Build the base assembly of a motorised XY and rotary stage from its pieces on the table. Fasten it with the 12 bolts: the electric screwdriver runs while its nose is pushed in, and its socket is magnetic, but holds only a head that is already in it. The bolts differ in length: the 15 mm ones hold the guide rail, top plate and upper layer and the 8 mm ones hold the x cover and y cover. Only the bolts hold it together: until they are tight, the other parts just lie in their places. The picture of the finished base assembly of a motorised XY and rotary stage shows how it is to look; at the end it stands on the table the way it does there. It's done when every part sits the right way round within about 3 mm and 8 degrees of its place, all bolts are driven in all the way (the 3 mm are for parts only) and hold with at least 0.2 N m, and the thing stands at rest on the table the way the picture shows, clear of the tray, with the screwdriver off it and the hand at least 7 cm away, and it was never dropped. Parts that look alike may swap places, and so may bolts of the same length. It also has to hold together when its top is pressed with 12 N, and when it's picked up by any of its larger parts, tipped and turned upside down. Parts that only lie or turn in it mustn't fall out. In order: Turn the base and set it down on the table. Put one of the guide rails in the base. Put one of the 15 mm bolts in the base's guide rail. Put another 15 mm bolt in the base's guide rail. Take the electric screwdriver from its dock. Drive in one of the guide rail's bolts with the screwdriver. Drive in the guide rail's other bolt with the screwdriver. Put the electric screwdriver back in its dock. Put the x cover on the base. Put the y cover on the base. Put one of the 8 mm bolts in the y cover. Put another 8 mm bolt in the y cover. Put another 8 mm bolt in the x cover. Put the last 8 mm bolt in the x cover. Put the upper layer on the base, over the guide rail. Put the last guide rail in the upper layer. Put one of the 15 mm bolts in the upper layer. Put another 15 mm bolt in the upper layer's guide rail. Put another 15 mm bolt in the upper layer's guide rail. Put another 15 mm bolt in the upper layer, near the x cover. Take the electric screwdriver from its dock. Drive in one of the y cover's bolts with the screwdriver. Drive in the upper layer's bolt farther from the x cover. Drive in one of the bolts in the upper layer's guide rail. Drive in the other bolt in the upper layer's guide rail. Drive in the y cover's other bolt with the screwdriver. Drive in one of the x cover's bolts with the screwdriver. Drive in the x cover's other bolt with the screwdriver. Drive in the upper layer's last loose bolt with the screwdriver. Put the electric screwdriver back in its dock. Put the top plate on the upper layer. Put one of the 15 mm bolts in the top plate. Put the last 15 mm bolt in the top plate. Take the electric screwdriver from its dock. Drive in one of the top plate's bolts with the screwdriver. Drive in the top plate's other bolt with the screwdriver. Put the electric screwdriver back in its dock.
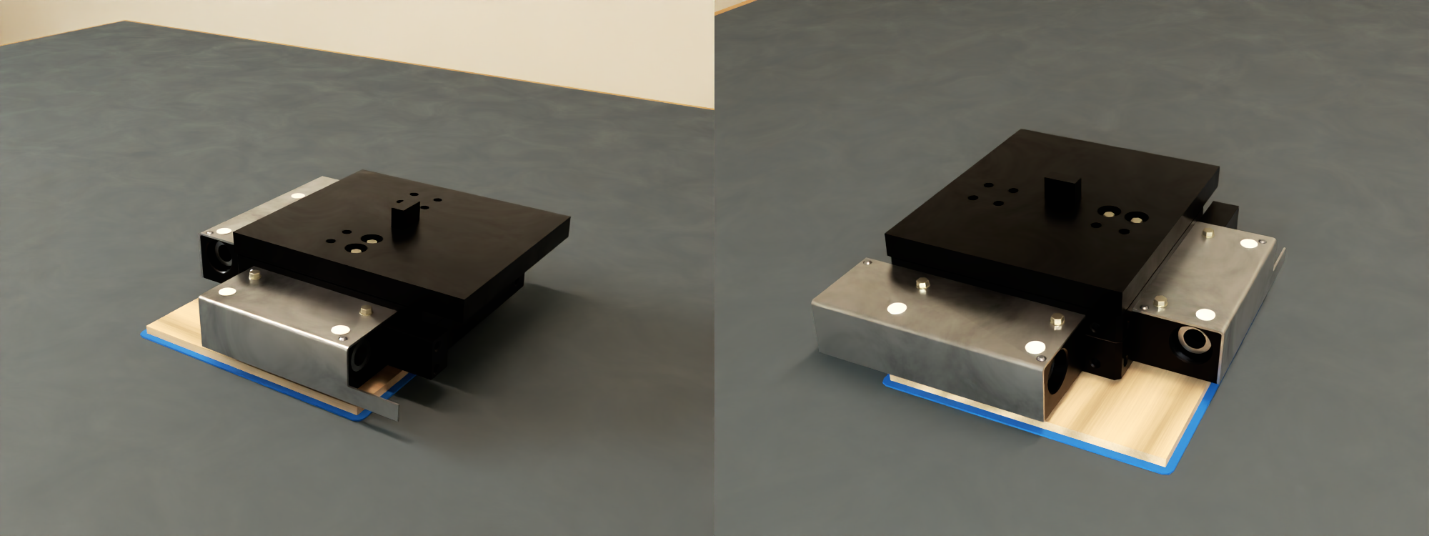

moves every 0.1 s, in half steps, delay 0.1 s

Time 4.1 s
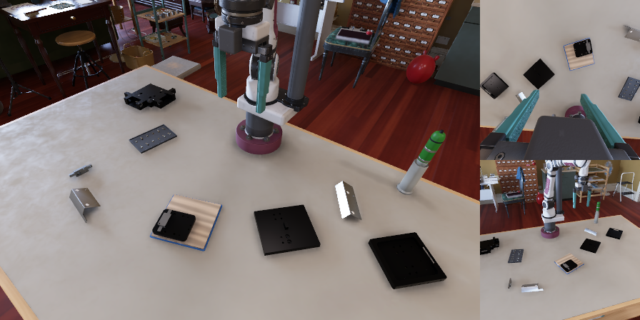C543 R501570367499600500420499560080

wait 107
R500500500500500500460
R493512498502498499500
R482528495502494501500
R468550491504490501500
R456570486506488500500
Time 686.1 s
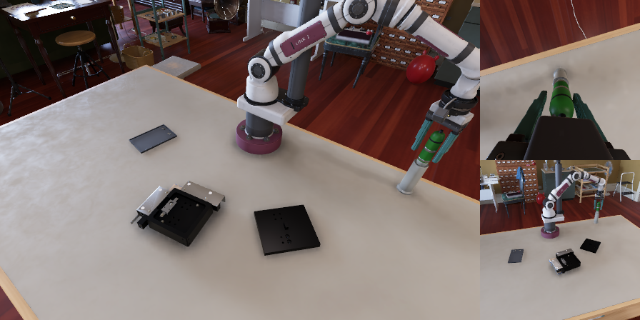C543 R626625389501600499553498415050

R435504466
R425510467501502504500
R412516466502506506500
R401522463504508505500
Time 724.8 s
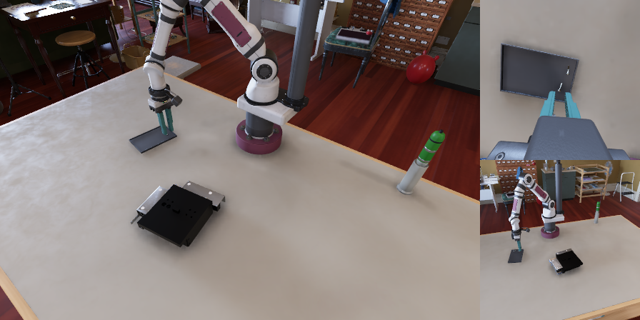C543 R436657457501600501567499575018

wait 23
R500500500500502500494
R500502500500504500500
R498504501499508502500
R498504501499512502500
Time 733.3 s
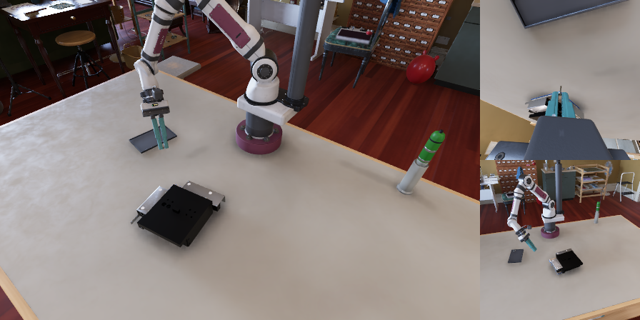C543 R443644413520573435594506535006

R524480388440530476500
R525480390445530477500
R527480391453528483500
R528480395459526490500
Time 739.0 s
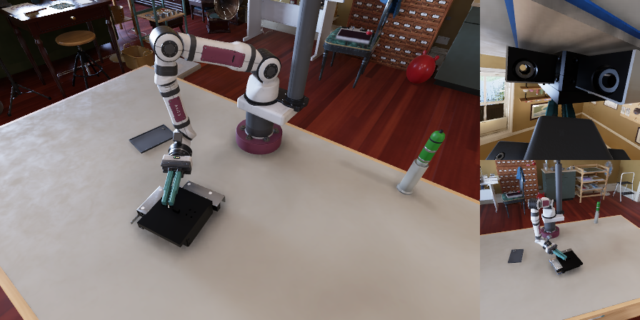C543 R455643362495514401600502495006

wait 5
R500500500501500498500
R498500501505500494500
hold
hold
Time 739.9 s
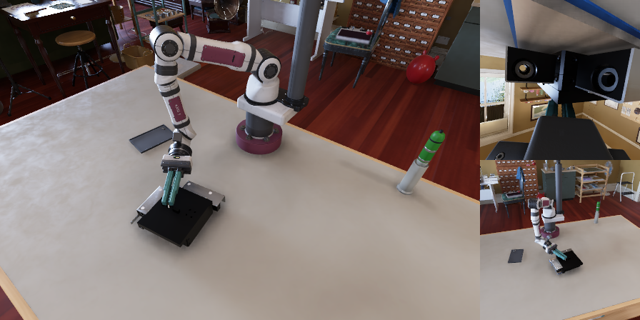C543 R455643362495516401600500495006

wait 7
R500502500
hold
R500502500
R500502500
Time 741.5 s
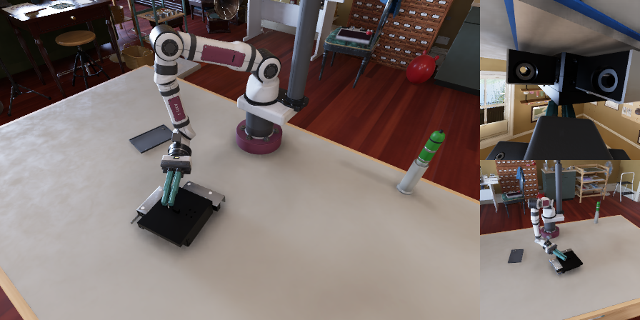C543 R455644362495516401600500495006

hold
hold
R500502500
hold
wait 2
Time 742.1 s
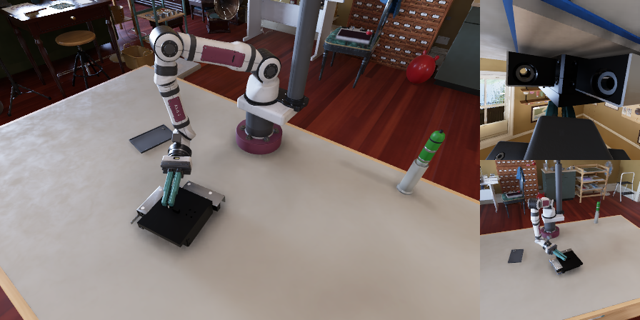C543 R455644362495516401600500495006

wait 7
R500502500500500500514
R500502500500500500505
hold
hold
hold
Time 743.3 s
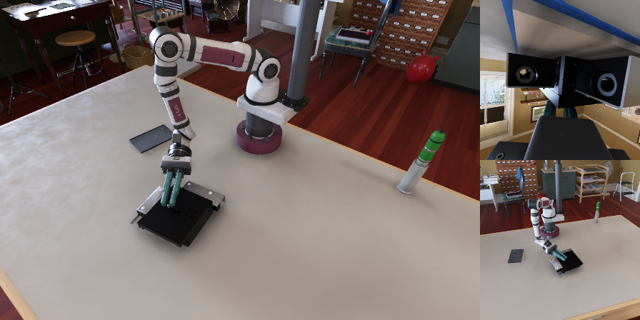C543 R455645362495516401600500495011

hold
hold
hold
hold
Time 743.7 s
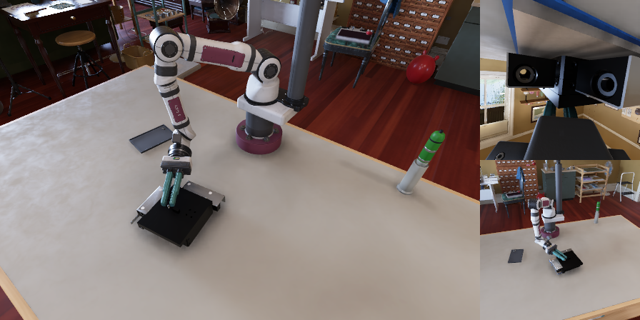C543 R455645362495516401600500495011

hold
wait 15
R500492500
R501476502
R496470514502498499507
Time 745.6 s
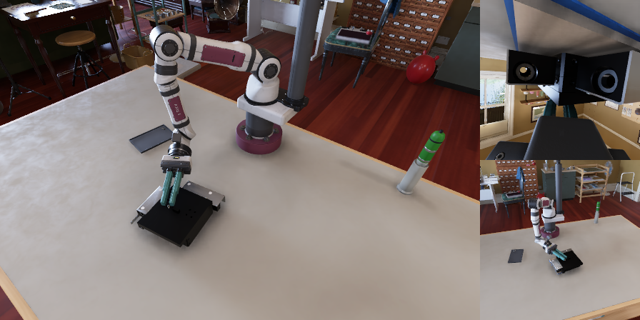C543 R455642362495516401600500495011

R484480543506492498500
R474492571510488497500
R469502589515486502500
R468508600521482508500
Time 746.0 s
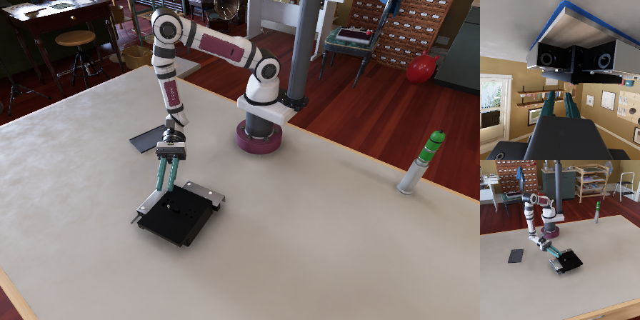C543 R451640376502523403600499502018

R468510608527478513500
R469512612533476519500
R468514614541474523500
R466516615548472527500
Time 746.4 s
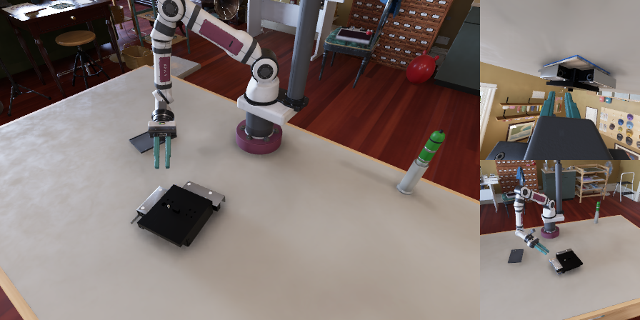C543 R444642400513545412598510520018

R466520615553470530500
R469520616557470530500
R471518618559470530500
R472516620561472527500
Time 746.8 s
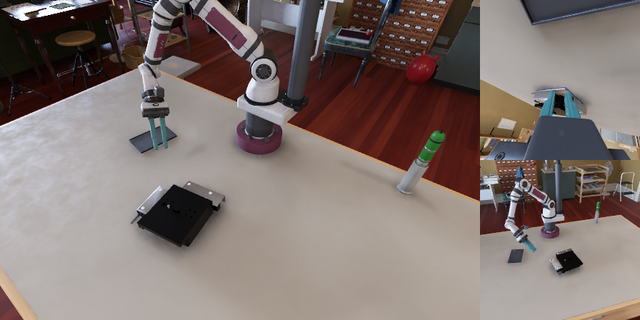C543 R437646428516582444586516548018

R473514623563472527500
R476512627562474525500
R480514627557474522500
R483518614550478520500
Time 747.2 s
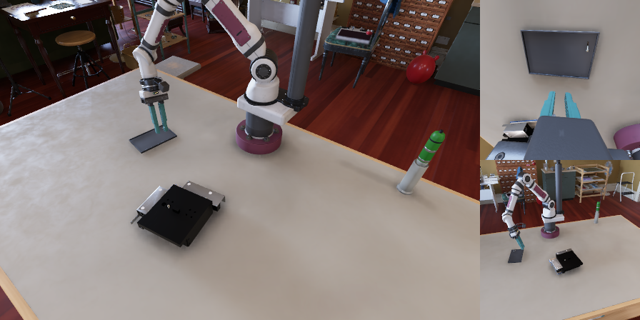C543 R433649451508597479575508566018

R484526593541482517500
R490534564528488510500
R495538533
R497532509507498502500
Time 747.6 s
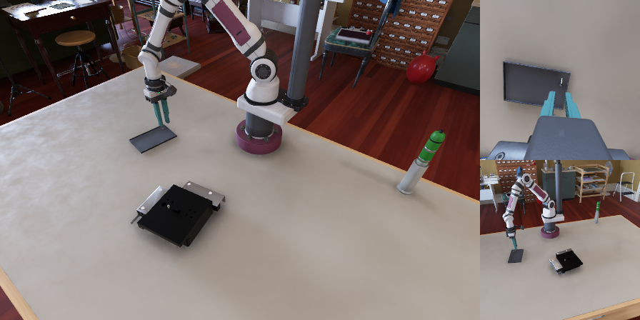C543 R431655466501600499568500573018

hold
R500504500
hold
hold
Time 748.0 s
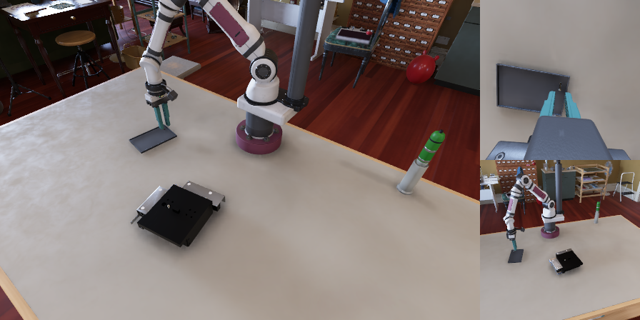C543 R431657466500600501568499573018

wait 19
R499502502500500500482
R497508509500498500500
R493512512
R495512510
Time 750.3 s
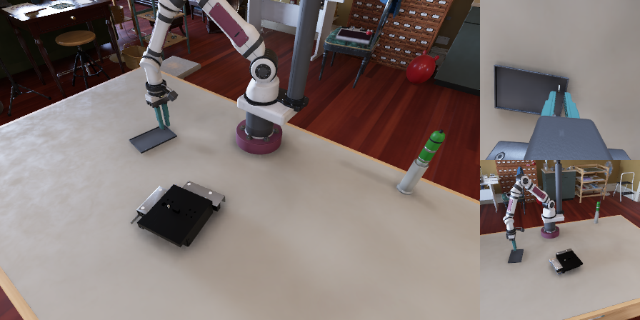C543 R430659467501600501568499574001

R497512503
R496510495
R493504490
R490504486
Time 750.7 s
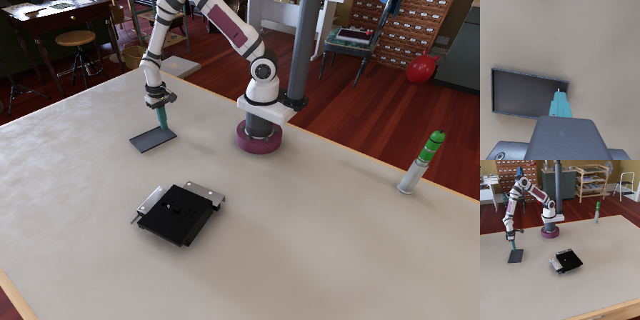C543 R429660467501600501568499574000

R488504487
R488502487
R490500486498500501518
R495494491
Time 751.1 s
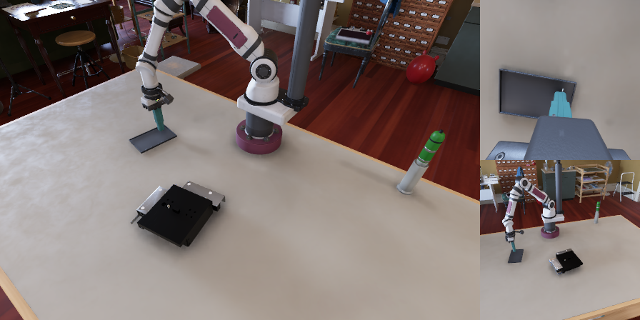C543 R427660464501600500568499574000

R501488498
R509484501
R514486504
R509492503
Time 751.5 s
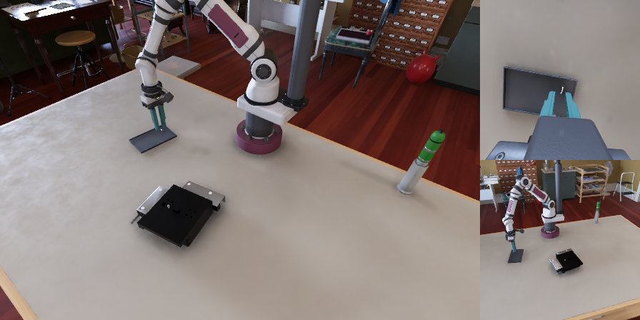C543 R428657464500600500568500574018

hold
hold
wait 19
R500500500500502500494
R500504500500506500500
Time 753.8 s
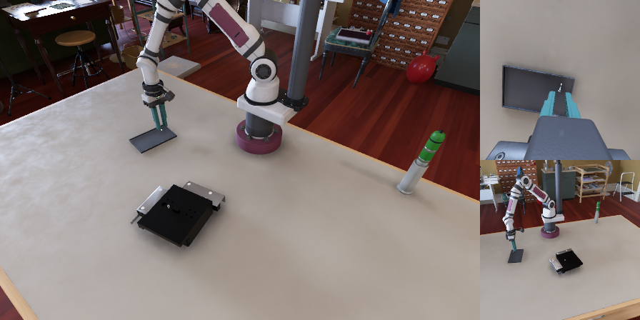C543 R429657464500600500568500573018

R500506500500510500500
R499508498500512500504
R499510498500512500500
R500510500500512500500
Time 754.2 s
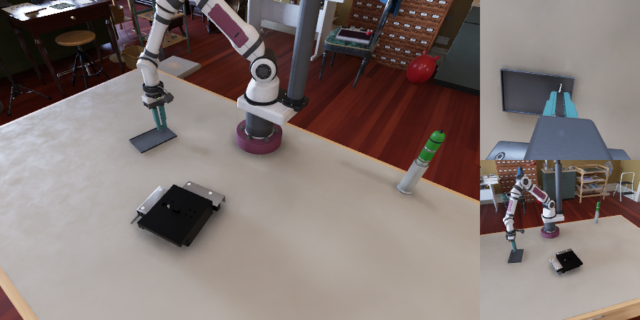C543 R428659464500600500574500568012

R502510499501512502500
R502510499501508502500
R500510500500504500500
R498510501
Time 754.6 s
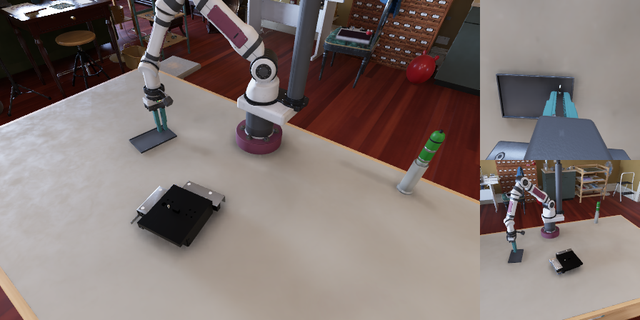C543 R429661464500600500578500563012

R500508500
R500504500
hold
R500502500500500500488
hold
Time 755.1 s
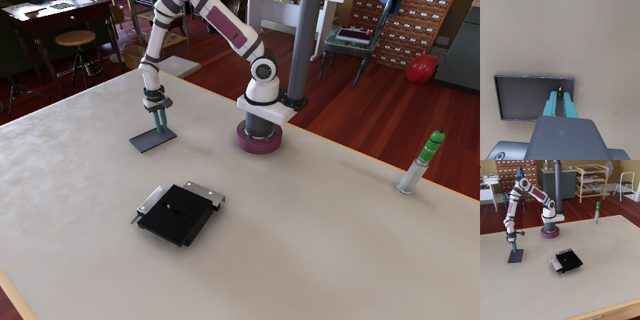C543 R429662464500600500578500563012

hold
hold
hold
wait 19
R500496500
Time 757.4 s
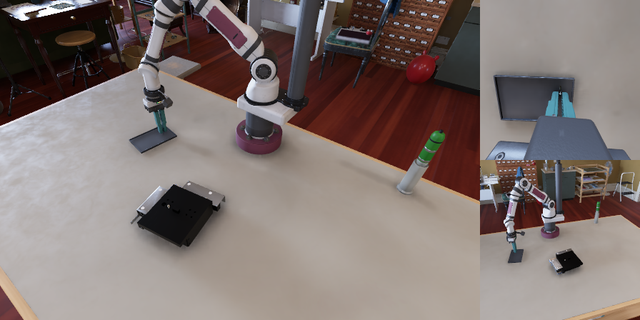C543 R429662464500600500578500563006

R500482500
R503466495499500498500
R505454482496500495500
R510452459491500490500
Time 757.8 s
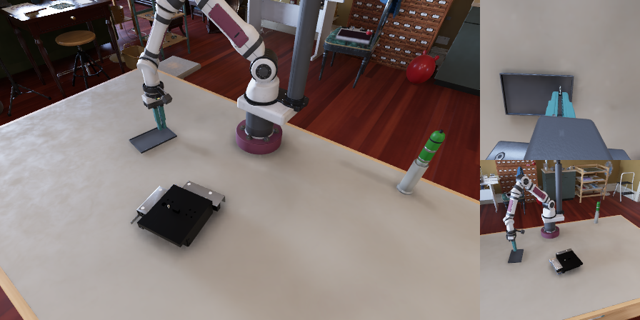C543 R429654461502600499578499563006

R518462428483500484500
R522472401475502480500
R523478390470502478500
R524480388466502477500
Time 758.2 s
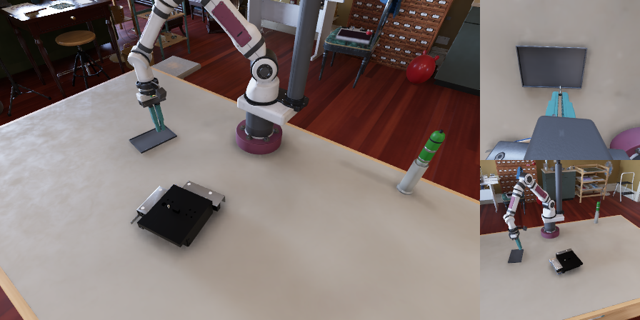C543 R433648444513598485578499562006

R525482390461502474500
R525482390460504472500
R526480387460506472500
R526480385458506471500
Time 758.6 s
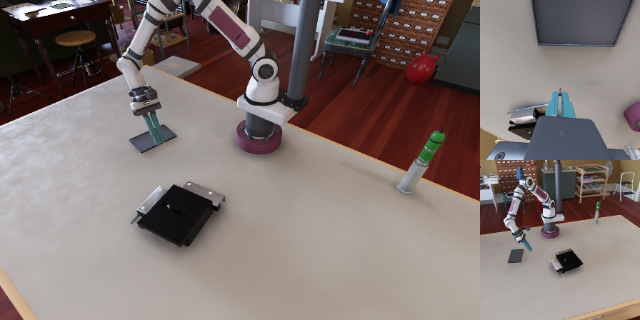C543 R439645420530587460580500560006

R525480384455506470500
R526480385455506470500
R526480387455506470500
R527482391455506468500
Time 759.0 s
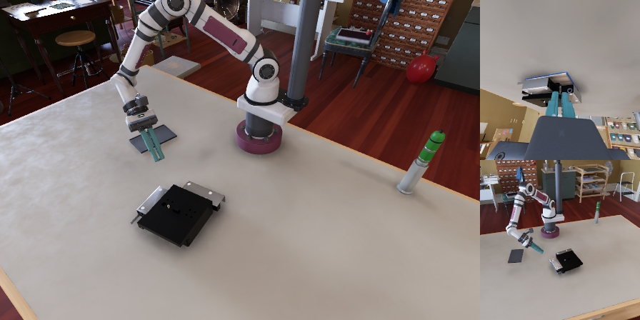C543 R445640393547558433582500558006

R528480393457506467500
R530478394459506469500
R529480397460506471500
R523488411465506475500
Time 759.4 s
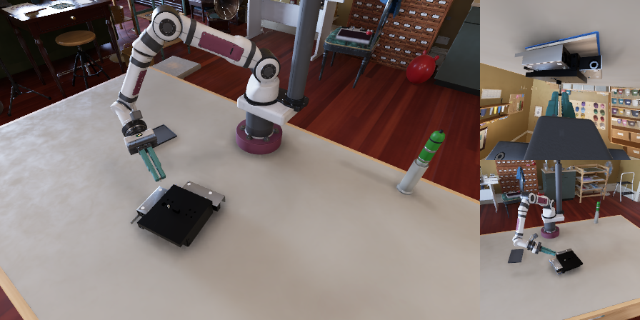C543 R450636373554529421583498556006

R515506439476506482500
R508522466486504490500
R502530485493502496500
R499528496
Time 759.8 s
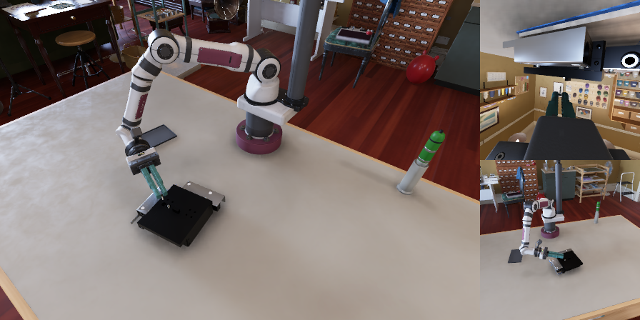C543 R452640364554514417584498555006

R500520500
R500512500
hold
hold
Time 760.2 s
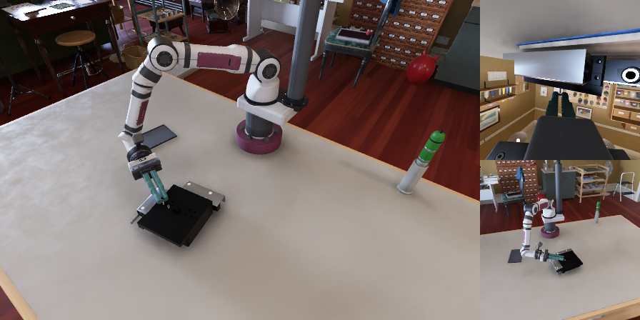C543 R452642364554514417584498554006

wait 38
R500504500504500501500
R501506502
R500504500504500501500
hold
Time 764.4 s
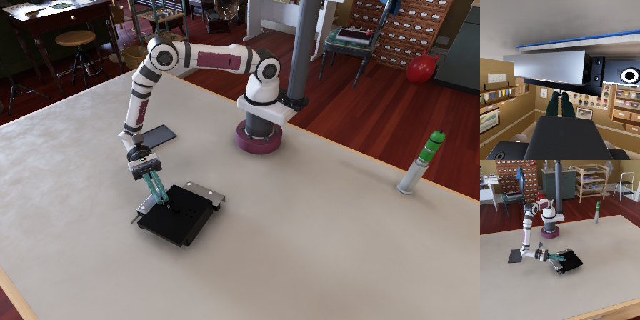C543 R452643365554516417584497554006

hold
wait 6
R500502500
hold
hold
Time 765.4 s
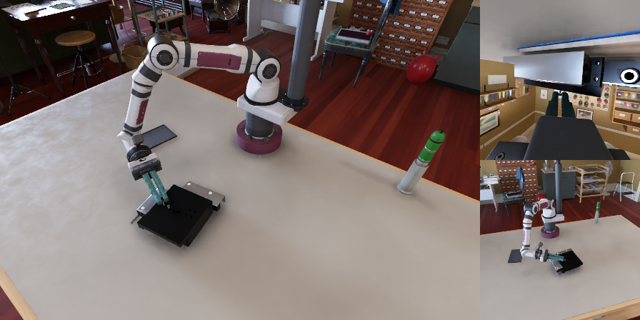C543 R452644365554517418584497554006

hold
R498502501
hold
hold
hold
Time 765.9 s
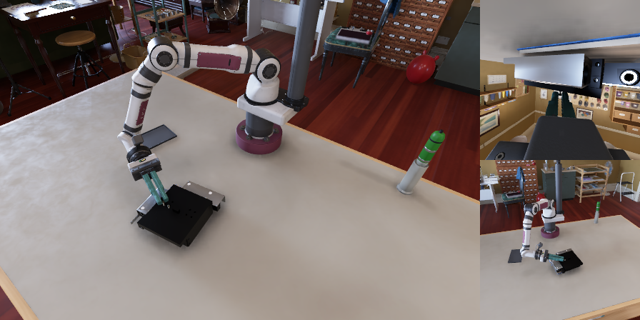C543 R452644365554517418584497554006

R500502500
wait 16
R500504500
hold
R500502500
hold
hold
hold
hold
hold
hold
hold
hold
hold
R500502500498502501500
R502498499496502501500
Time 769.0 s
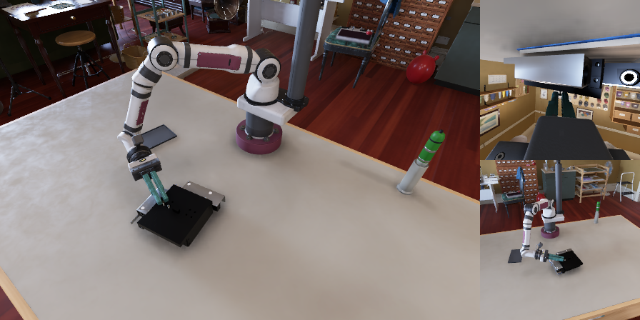C543 R452644365554517417584497554006

R502494499496500501500
hold
hold
hold
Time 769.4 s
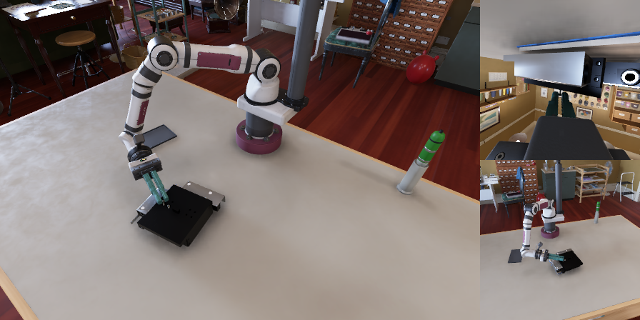C543 R452643365553515417584499554006

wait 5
R500502500
hold
R500504500
hold
R500502500
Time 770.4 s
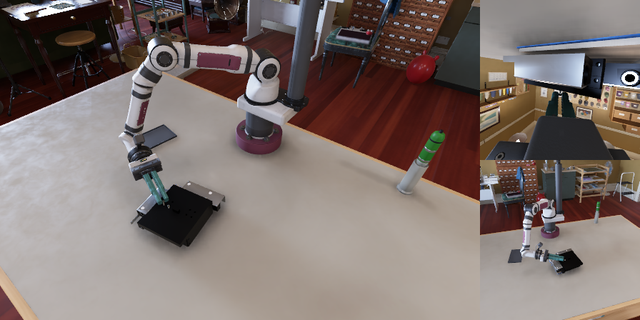C543 R452644365554515417584499554006

R500502500
hold
R500502500
hold
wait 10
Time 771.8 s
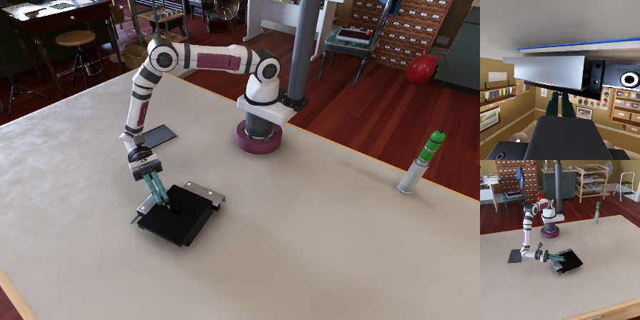C543 R452644365554515417584498554006

hold
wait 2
R500502500500500500500
R500498500499500496500
R499496498
